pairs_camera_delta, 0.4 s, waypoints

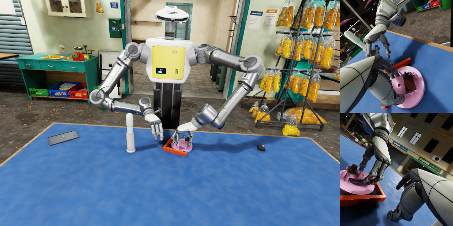R -60 139 1029, 16 99 -4, 37 -10 -93, 43, tips 12 10 134, 16 92 136, 7 47 80, -11 44 71. L 73 166 1041, -4 90 43, 98 11 -15, 47, tips 13 -18 135, 26 -80 136, 7 -83 136, -11 -44 69. Base. Camera 628, 5 -90 -43

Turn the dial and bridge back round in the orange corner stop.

R: position x=+0 y=+0 z=+0 rotation rx=+0.4 ry=+0.3 rz=+0.1 grip=+1 thumb thumb_x=+0 thumb_y=+0 thumb_z=+0 index index_x=+0 index_y=+1 index_z=+0 middle middle_x=+0 middle_y=+0 middle_z=+0 ring ring_x=+0 ring_y=+0 ring_z=+0 | L: position x=+4 y=-2 z=+4 rotation rx=+0.8 ry=-15.3 rz=-7.0 grip=-15 thumb thumb_x=+0 thumb_y=-3 thumb_z=+0 index index_x=+0 index_y=+0 index_z=+0 middle middle_x=+0 middle_y=+2 middle_z=+0 ring ring_x=+0 ring_y=+0 ring_z=+1 | base forward=+0 left=+0 turn_left=+0.0
